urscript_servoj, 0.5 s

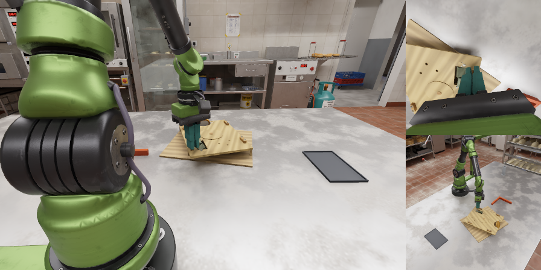R joints 0 18 -21 125 -3 45 -71, 311 -106 59, -1 -1 -100, -55 84 -1, 6. Camera -174 -122 314, 90 -2 -43, -3 -100 -1
servoj([-0.0030, 0.3140, -0.3584, 2.1833, -0.0472, 0.7801, -1.2464])
rq_move(239)

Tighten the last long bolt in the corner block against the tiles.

servoj([-0.1390, 0.3248, -0.5074, 2.1911, 0.0423, 0.7940, -0.5587])
rq_move(246)
